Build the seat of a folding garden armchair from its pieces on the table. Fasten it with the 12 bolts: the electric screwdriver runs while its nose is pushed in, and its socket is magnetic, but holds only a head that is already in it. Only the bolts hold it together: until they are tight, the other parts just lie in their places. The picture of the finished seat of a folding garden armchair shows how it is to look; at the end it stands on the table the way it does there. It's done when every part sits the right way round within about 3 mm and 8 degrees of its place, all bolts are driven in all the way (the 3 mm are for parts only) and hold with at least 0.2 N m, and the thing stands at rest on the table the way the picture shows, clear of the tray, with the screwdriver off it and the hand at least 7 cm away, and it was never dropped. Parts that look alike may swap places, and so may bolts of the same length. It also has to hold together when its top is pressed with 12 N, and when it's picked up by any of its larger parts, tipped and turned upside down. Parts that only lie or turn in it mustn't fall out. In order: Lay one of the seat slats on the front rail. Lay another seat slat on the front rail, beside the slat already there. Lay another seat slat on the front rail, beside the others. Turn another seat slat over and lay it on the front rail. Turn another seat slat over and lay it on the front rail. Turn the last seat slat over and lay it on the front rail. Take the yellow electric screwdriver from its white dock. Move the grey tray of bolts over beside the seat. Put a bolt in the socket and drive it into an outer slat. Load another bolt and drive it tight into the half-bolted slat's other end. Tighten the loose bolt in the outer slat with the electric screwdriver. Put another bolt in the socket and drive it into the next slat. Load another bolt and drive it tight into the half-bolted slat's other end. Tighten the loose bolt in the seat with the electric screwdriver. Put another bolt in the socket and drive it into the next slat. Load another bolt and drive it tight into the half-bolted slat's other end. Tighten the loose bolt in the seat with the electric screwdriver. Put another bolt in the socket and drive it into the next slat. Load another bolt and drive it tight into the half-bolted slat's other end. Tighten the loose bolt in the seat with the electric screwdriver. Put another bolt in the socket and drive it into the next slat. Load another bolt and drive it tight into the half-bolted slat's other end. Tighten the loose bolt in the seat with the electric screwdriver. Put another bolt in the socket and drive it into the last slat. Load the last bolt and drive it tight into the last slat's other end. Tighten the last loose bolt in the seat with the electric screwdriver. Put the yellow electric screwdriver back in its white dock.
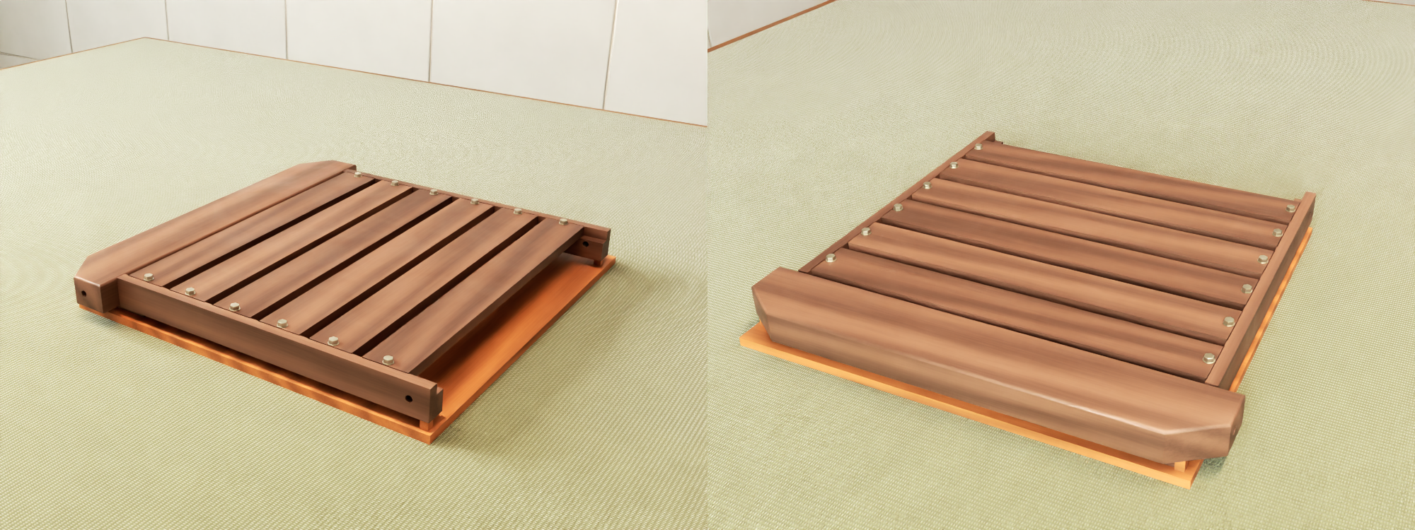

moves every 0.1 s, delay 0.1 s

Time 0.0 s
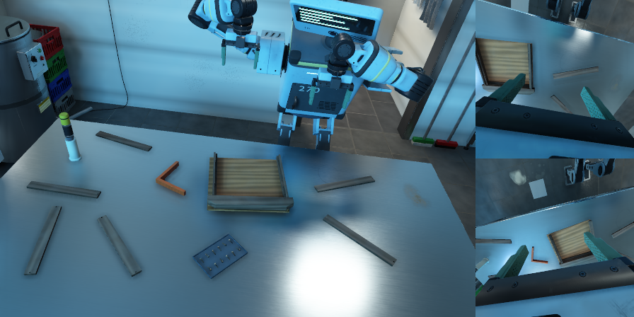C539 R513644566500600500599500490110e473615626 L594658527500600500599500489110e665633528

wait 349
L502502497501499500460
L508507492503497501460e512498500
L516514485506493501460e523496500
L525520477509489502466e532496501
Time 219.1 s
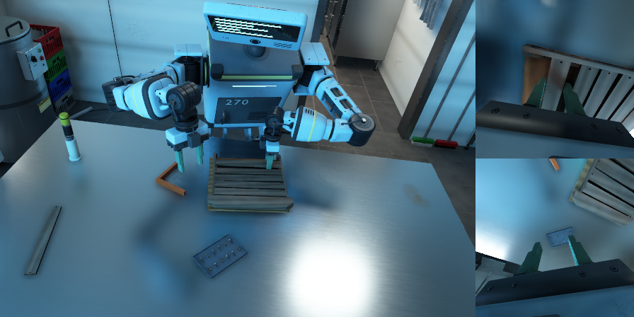C539 R479672447509599489580500560053e418644499 L546729523500600494502494400036e622675514

L465498499492500500500
L466498498492500500500e458498485
L470498498492500500500
L476498499493500500500
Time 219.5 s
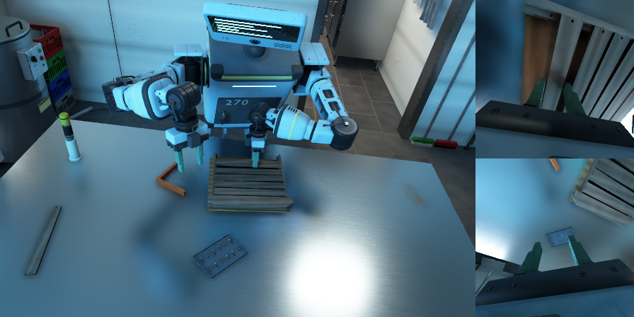C539 R479672447509599489580500560053e418645499 L530728523501598481502481402036e604675508

L486499498
L496500496
L501500494
L501500494
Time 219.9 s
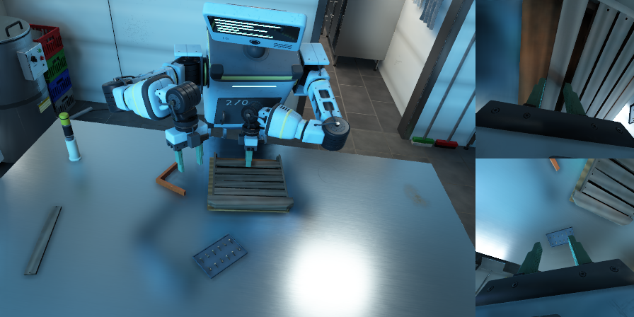C539 R479672447509599489580500560053e418645499 L528727521500598479503479402036e601675507

L500500495
L500499496
hold
hold
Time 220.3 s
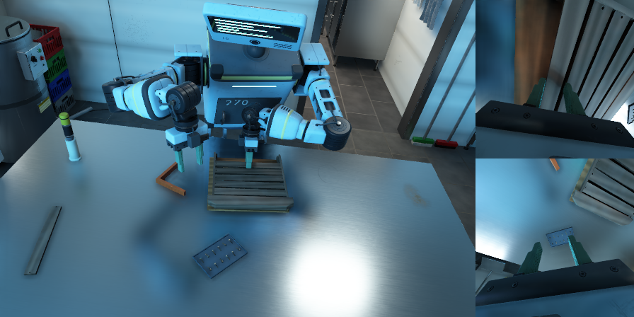C539 R479672447509599489580500560053e418645499 L528727520500598479503479402036e601674507

L500496501
L502490501501500500500
L509485501504500500500
L519482501507500500500
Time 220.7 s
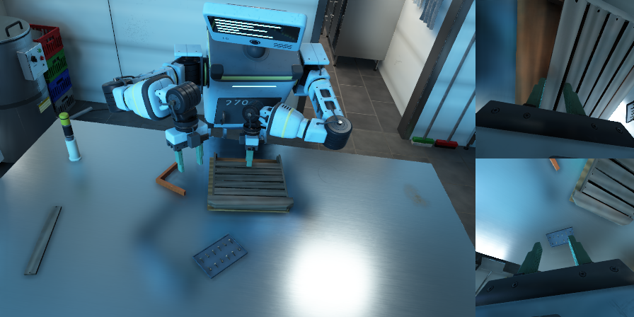C539 R478672447509599489580500560053e418645499 L530723520500598482503482402036e603673507

L526479501510500500500
L529477501511500500500
L526480501510500500500
L519486500507500500500
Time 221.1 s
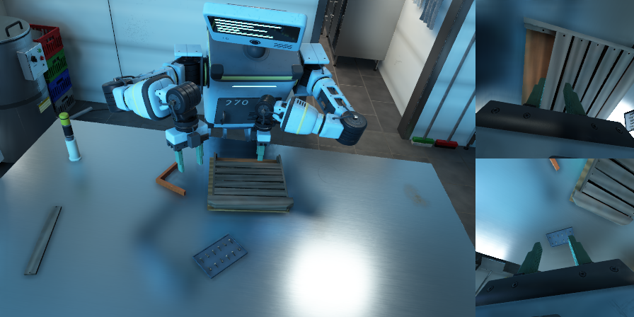C539 R479672447509599489580500560053e418645499 L542714520500600497503497400036e617668510

L510493500504500500500
hold
hold
hold
hold
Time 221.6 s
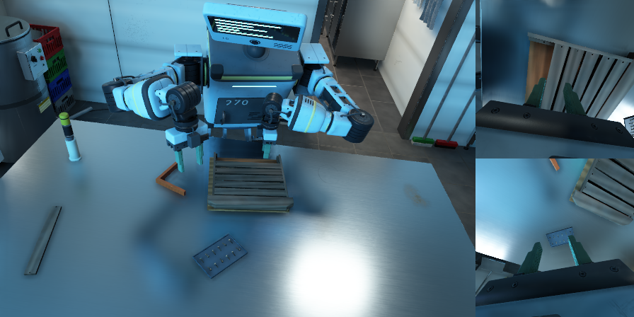C539 R479672447509599489580500560053e418645499 L544713520500600499503499400036e619668511

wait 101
R500500500500500500504
R494503499e495498503
R483509497500502500500
R471515495500504500500
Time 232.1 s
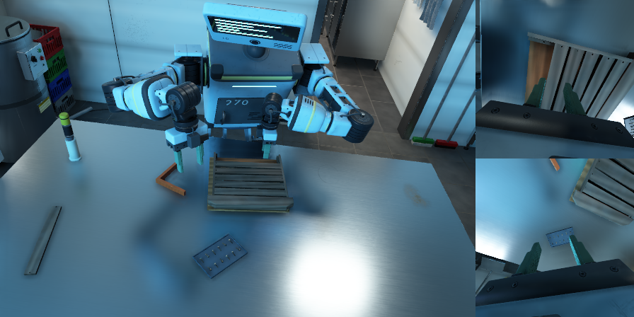C539 R477673447509599489580500560057e416645500 L544713520500600499503499400036e619668511

R463520493499505500500
R458521492498506499500
R456521492499506499500
R455522492499507500500
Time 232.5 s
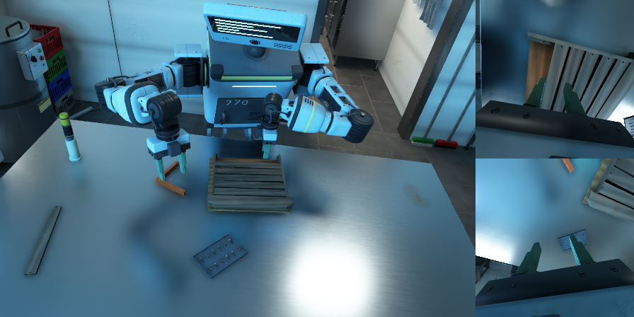C539 R461681444508599487585500553057e406650508 L544713520500600499503499400036e619668511

R456523491498507500500e480506519
R455523491498506500500
R455521492499506499500
R455522494499506499500
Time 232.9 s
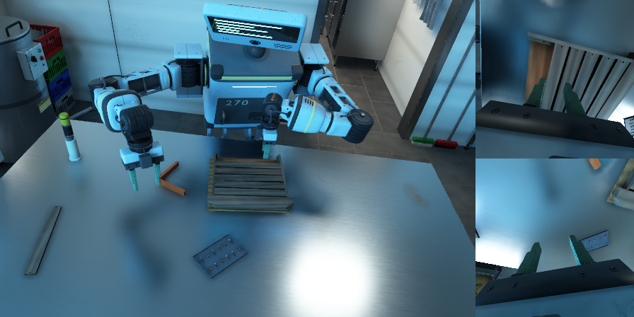C539 R439692440508598484590500544057e398653516 L544713520500600499503499400036e619668511

R455522494498506500500
R454521495498507500500
R454520497499507499500
R453520499499506499500
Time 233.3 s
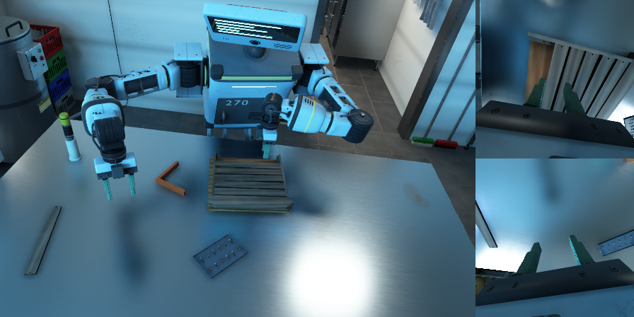C539 R422700439507598481593500536057e393656522 L544713520500600499503499400036e619668511

R453519500499506500500e491501514
R453518500498506500500
R453518501498506500500
R452520502499506500500
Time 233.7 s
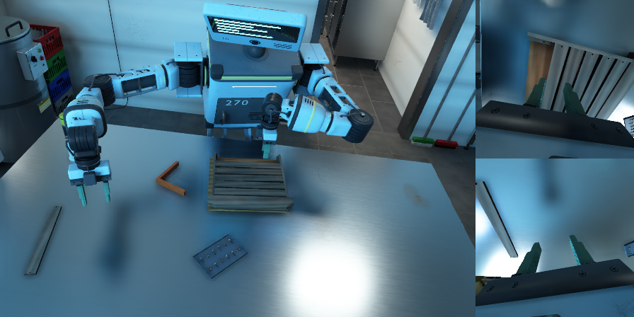C539 R402708439506598479596500528057e390657528 L544713520500600499503499400036e619668511

R453519502499506500500
R454519503498507500500
R454521505498507500500
R456524506499506500500
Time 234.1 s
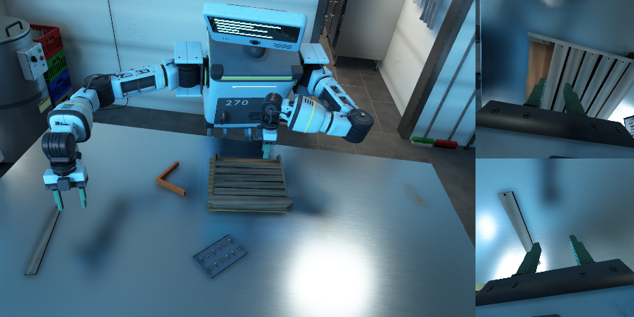C539 R381717440504597477598500519057e389660530 L544713520500600499503499400036e619668511

R459526506499505500500
R466523505499504500500
R475517504499503500500
R486510502499502500500e502500497
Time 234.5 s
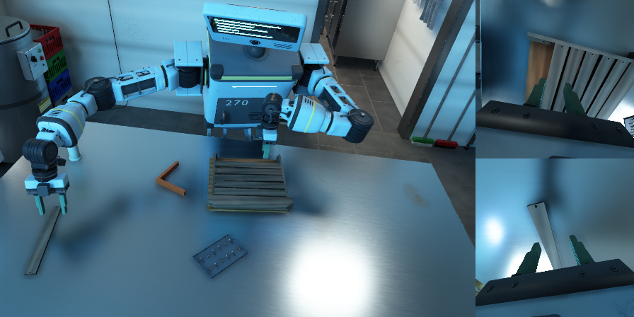C539 R365727443504597475599499512057e390663528 L544713520500600499503499400036e619668511

hold
hold
R500500500
hold
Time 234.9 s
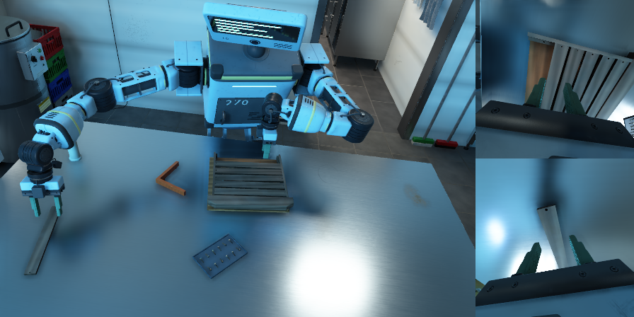C539 R363728443503597474599500511057e390662528 L544713520500600499503499400036e619668511

hold
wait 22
R500501501500500500492
R499504505
R499508509
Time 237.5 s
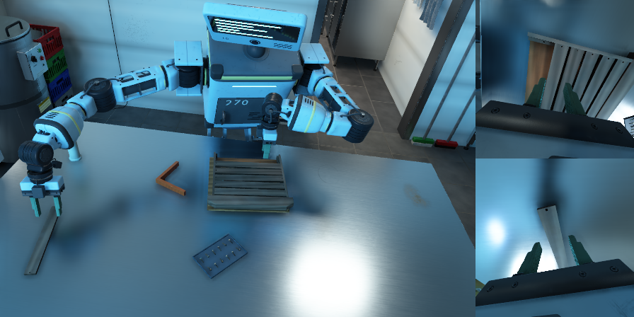C539 R363729444503597474599500511049e390662529 L544713520500600499503499400036e619668511

R498510511
R498511511
R499511508
R500510503
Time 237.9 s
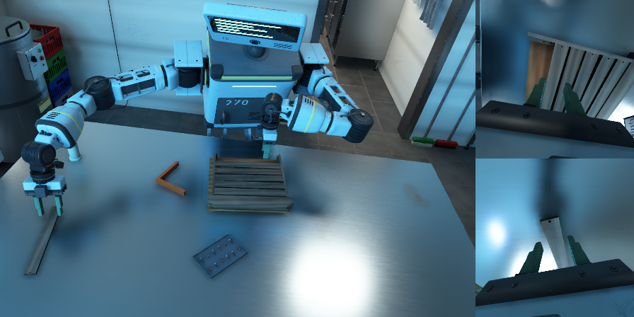C539 R362733448503597475599500511049e388663533 L544713520500600499503499400036e619668511

R500506501
hold
hold
R500500500500500500467
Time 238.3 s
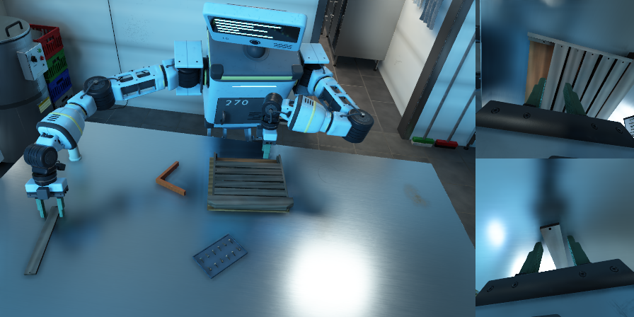C539 R362735449503597474599500511049e388663533 L544713520500600499503499400036e619668511

hold
hold
hold
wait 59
R500496500
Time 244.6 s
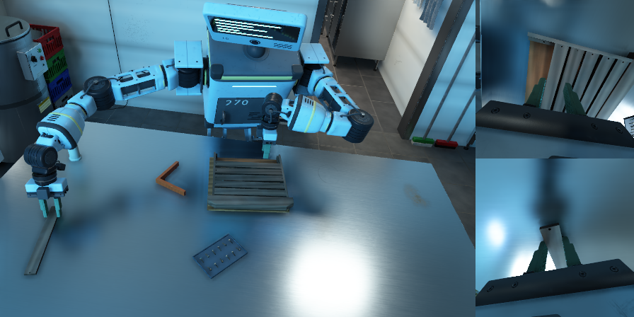C539 R362735449503597475599500511031e388663533 L544713520500600499503499400036e619668511

R500487500
R503478499500500499500
R510472498500499498500
R522473496500498495500
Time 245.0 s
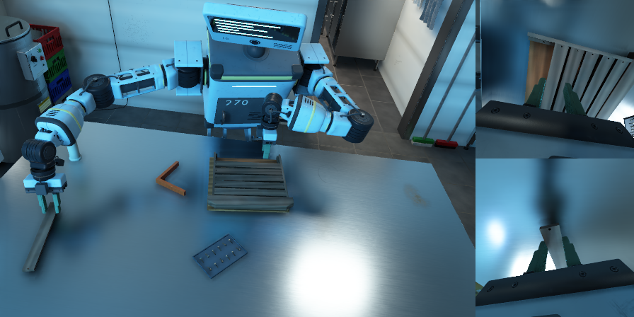C539 R364727448504597475599498511031e387661534 L544713520500600499503499400036e619668511

R537477493500497491500
R549482491500497488500
R554485490500496487500
R555486490499496487500
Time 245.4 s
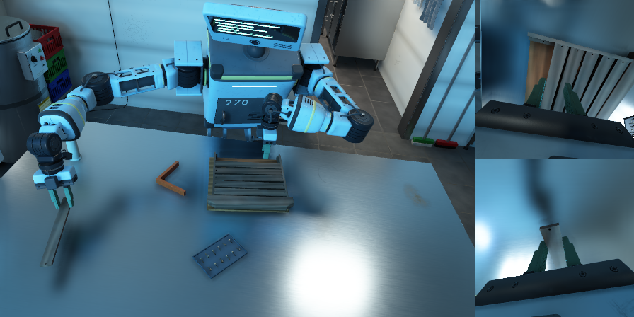C539 R383719444520595475597483516031e387660534 L544713520500600499503499400036e619668511

R554486490500496487500
R555485490500496487500e505499490
R556485490500496486500
R556485492499496486500
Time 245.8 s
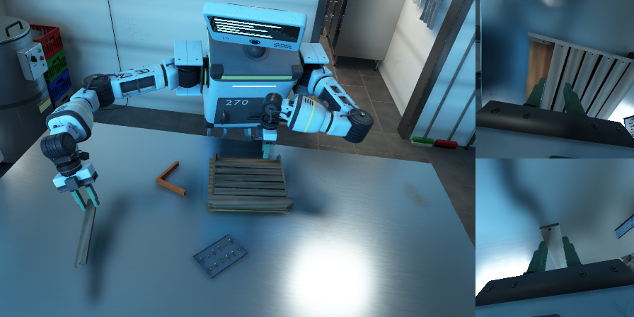C539 R406712440539589476591465521031e389660530 L544712520500600499503499400036e619667511

R555487494499496487500
R555486495500496487500
R555485497500496487500e506501490
R555484498500496487500
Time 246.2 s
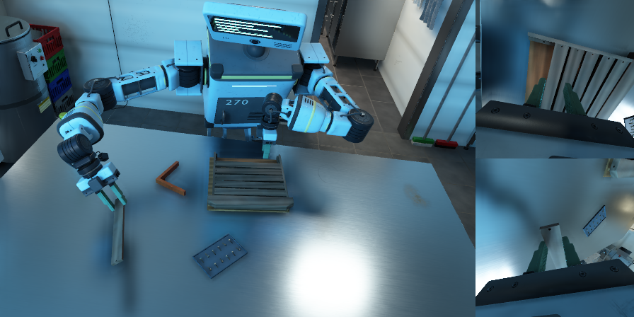C539 R430706437557580479582449526031e391661526 L544713520500600499503499400036e619667511

R555484500499496486500
R555485502499496486500
R555484504500496486500
R555483505500496487500e507504490 L500498497501498503516
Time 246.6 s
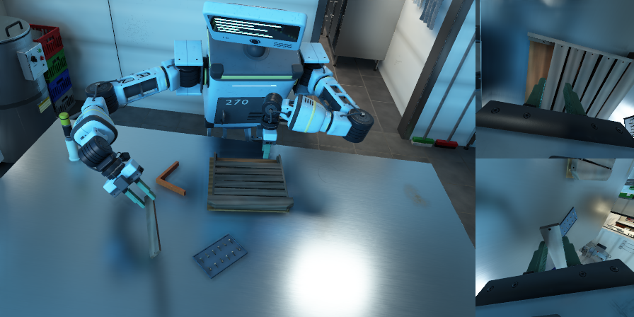C539 R454700438572567482568434531031e394664522 L544713520500600499503499400036e619667511

R555483505499496487500 L500493490504495508500
R555483505499496487500 L501488481507490515500
R555483506500496486500 L501482472509486521500
R555483509500496486500e512508488 L501479467510484525500
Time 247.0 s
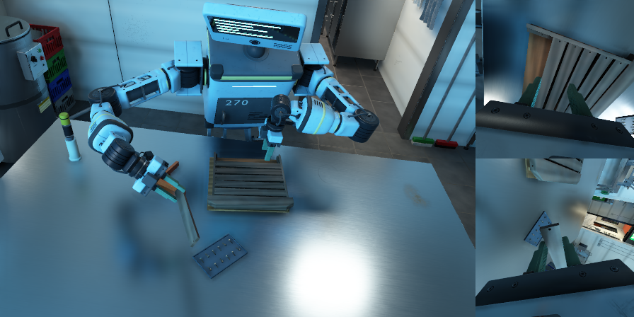C539 R478692440585551486553423535031e398667517 L544708513480598507515511402052e629670517

R554483511500496486500 L501477465511483526500
R553483513499496486500 L501476464511483526500
R552483515499496486500e514512488 L502475464511483527500
R551481516500495486500 L503474463511483527500e515514518
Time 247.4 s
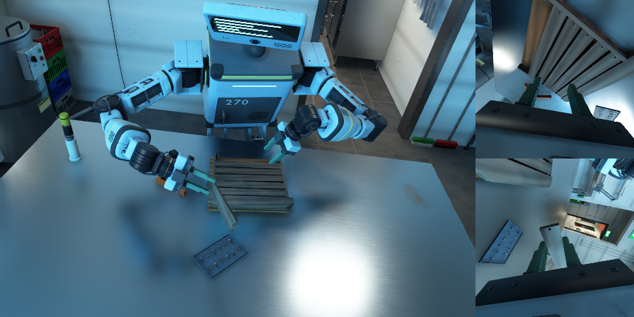C539 R501685445594533491534414539031e404671512 L544697498442580513530536412052e640676526

R551481517500496486500 L505474463511483526500
R550482518500496486500 L506473462511483526500
R550483518500496486500 L508474462511482527500
R549482517499496486500 L510473462511482527500
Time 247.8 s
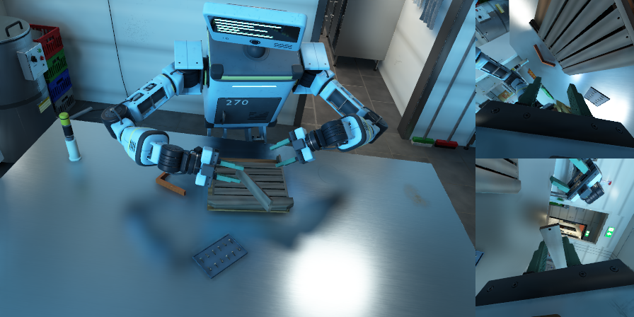C539 R525676453599511498510409540031e413678507 L547684479411546503531565431052e643683532

R548482518499496487500 L511473461511483527500
R541485515500497488500 L511473461511483526500
R529489511500498491500 L512473460511483526500e493516504
R517494507500498495500 L509474462511484524500
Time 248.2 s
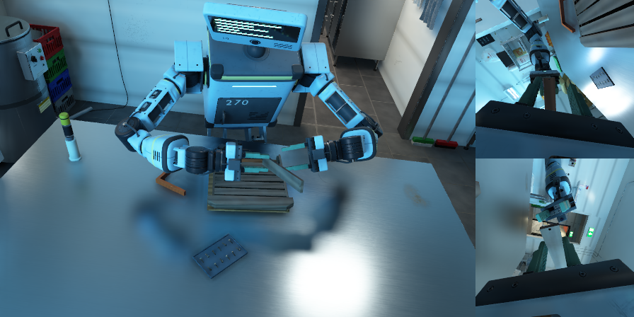C539 R540671458600496502496409541031e424687502 L552674464402514487519583447052e641691535

R506496503500499498500 L502479468509487520500
L492485475506491514500
L484492484503495508500
R500500500 L480495490
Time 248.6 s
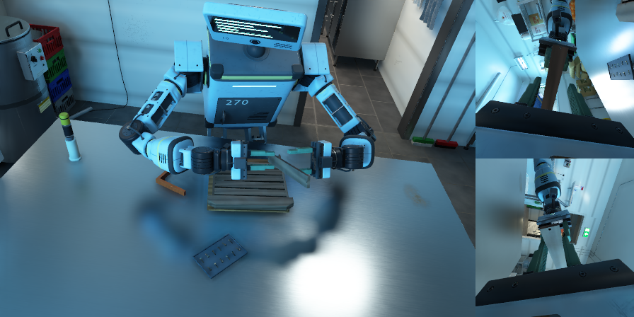C539 R542670459600494503494409541031e426687502 L549667453404495474507590458052e635695532

L480498493
L484499495499499500463
hold
L498500500500500500500
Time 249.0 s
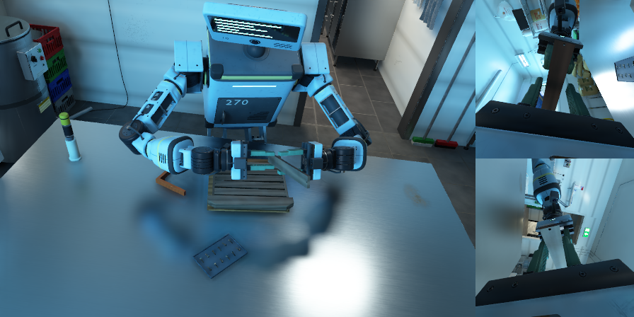C539 R542670459600495503494409541031e426687502 L543666451404494473506590457032e631695529

hold
R500500500
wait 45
R500500500500500500522
hold
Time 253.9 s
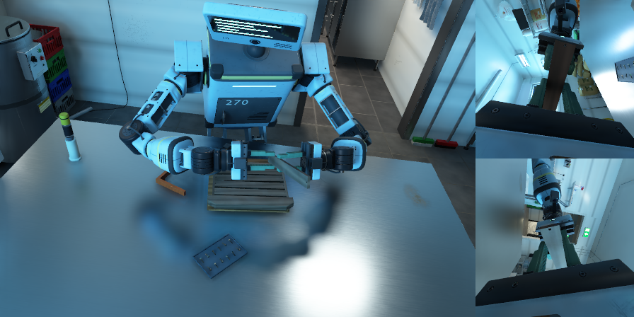C539 R542670459600495503494409541031e426687502 L543666451404494473506590458030e631695529

hold
hold
hold
hold
R497500499
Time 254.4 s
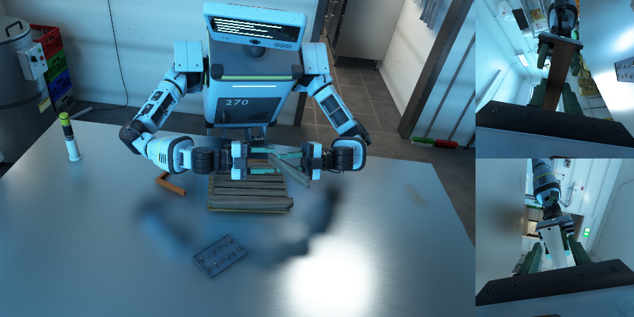C539 R542670459600495503494409541053e426687502 L543666451404494473506590458030e631695529

R490500497
R480499495
R469498492499500502500
R463498490499500507500e481493509 L499502503499501498500
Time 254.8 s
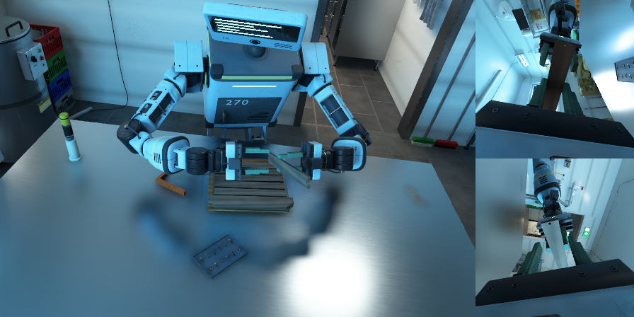C539 R534670457600496503495409541053e421687504 L543666451404494473506590458030e631695529

R462501490498500516500 L498508511497505493500
R463503491497501525500 L497516521494509487500e510489500
R465503492496501530500 L496523531491513480500
R466503493496501532500 L495528537489516475500
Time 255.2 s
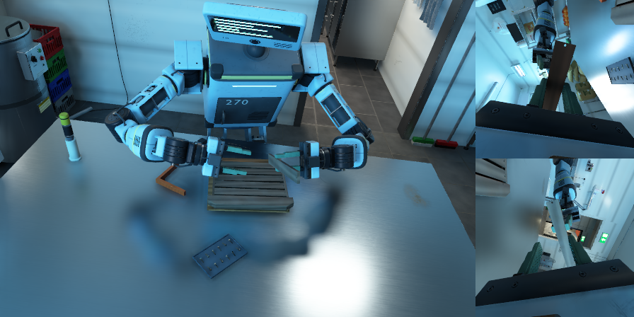C539 R518670453596528501524414545053e412673505 L542673459402510485517584449030e635691530

R466504492496501533500 L495530539489518474500
R465504492496501533500 L496532539489518473500
R465503493496501533500e502462495 L498532539489518473500
R465502494495501533500 L500530539488518473500e505478494
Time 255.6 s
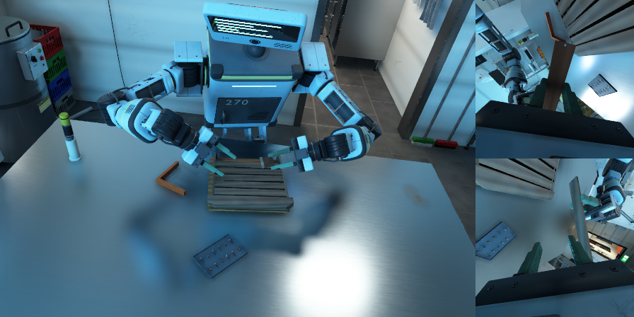C539 R503672450572569497562437548053e411656504 L540686476412546504530564429030e638684528

R465501495495501532500 L502529538488518473500
R465500496496501532500 L503529537488517473500
R464501496496501532500 L504531536489517473500
R467499496496501530500e512475495 L505529535489518473500
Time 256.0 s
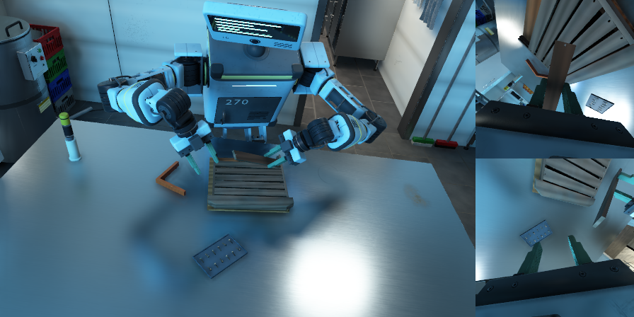C539 R485672448528596490585480549053e414644502 L542701494444582513529534410030e638676525

R473499497497501524500 L505528535489518474500
R482499498498500517500 L506527534489517474500
R491502499500500509500 L506527534489517473500
L506523530489516475500
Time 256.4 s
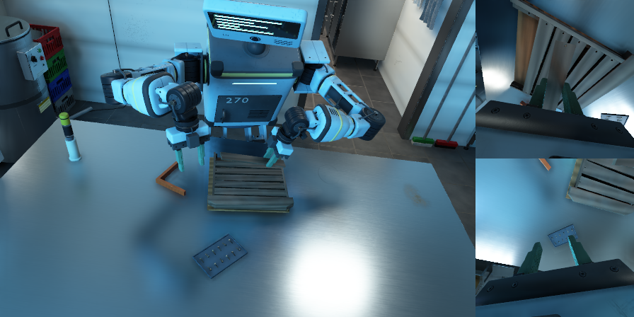C539 R479672447507599488588499548053e417639500 L545711507477597508515512402030e631670519

L505519525491514480500
L504513518494510486500
L502506509497505492500
hold
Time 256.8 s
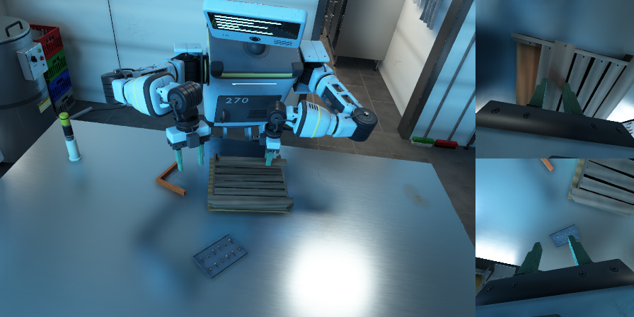C539 R479672447507599489588499548053e417638500 L546717515500600500501500400030e623668514

hold
hold
hold
B499500500
B490498501
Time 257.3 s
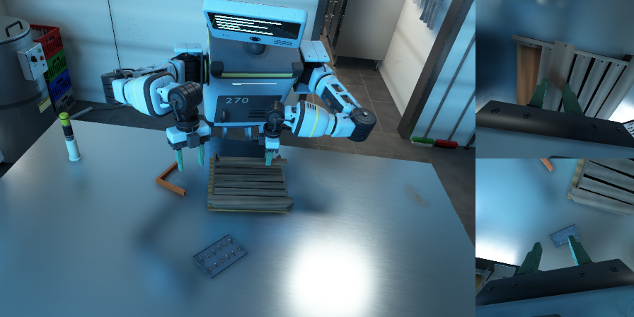C539 R479672447507599489587499548053e417638500 L546717515500600500501500400030e623668514

B476494502
B463490503
R497497505499500500500 B457488503
L499499502 B462490503
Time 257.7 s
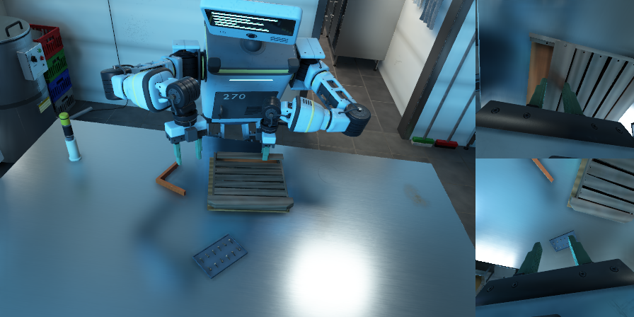C539 R474672460507599489587499549053e413638512 L541717528500600500502500400030e618668528

B477494502
R503502496
hold
hold
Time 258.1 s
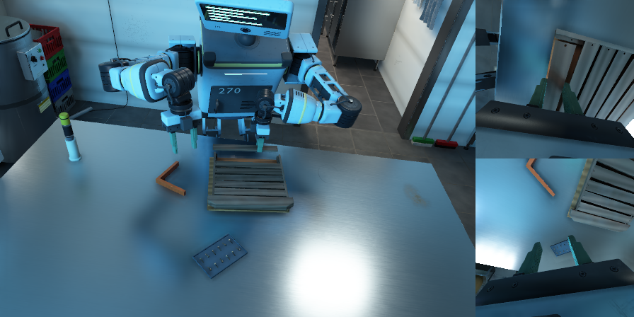C539 R473672465507599489587500549053e410638518 L539717533500600500502500400030e616668534

hold
hold
hold
hold
